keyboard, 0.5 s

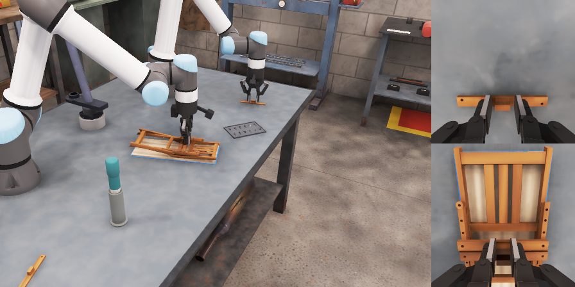R -81 707 1247, 1 100 0, -13 0 -99, 17. L 198 740 1695, 0 100 -1, -98 0 21, 28. Camera 772, 2 51 86, 100 -3 0

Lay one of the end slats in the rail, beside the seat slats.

R> x17 L> f1 x28
